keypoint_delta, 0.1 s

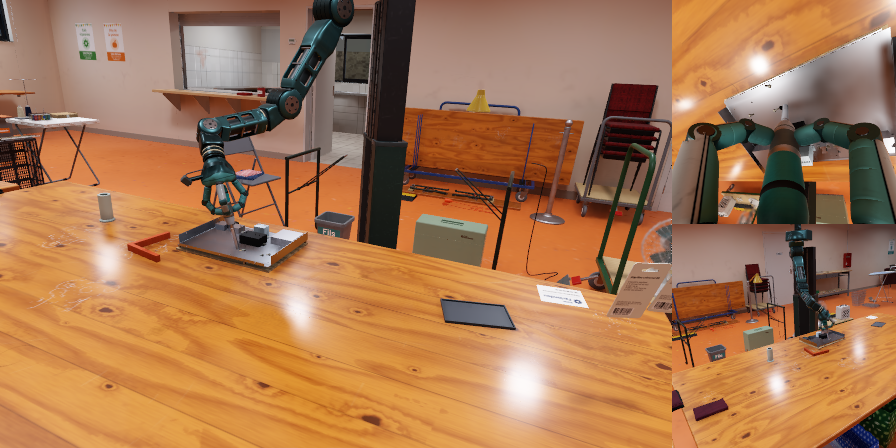R -280 381 1104, 25 96 -11, -19 16 97, 24, tips 0 -21 135, 18 11 134, -17 10 134. Base. Camera 494, 2 34 94, 100 -5 0

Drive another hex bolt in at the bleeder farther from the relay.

R501501500496503516502498486t500510494i485490487m516494488 B500500500
